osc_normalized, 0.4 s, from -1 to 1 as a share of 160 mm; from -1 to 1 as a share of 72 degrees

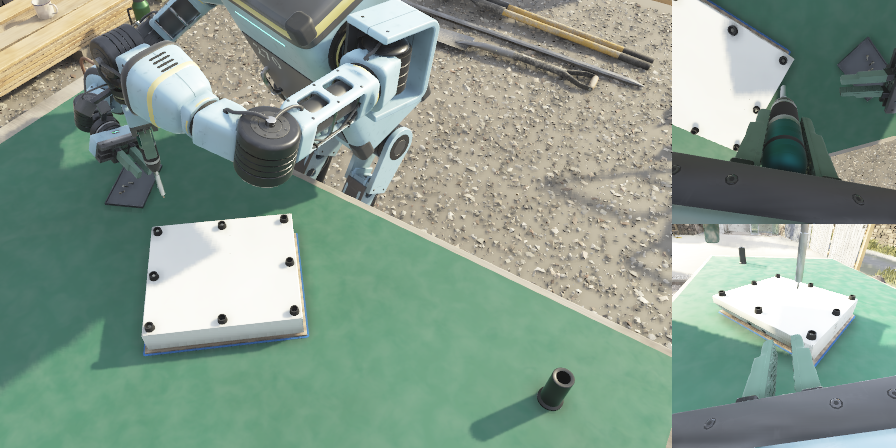R 448 -91 892, -6 98 -21, 95 12 28, 16. L 458 33 1054, 1 -1 -100, -29 -96 1, 31. Base. Camera 745 915 1819, -43 -49 -76, -76 65 0

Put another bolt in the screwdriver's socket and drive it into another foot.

[0.016, -0.073, -0.061, -0.060, -0.391, 0.180, 0.68, 0.099, 0.547, -0.108, -0.001, 0.000, 0.078, 1.00, 0.000, 0.000, 0.000]
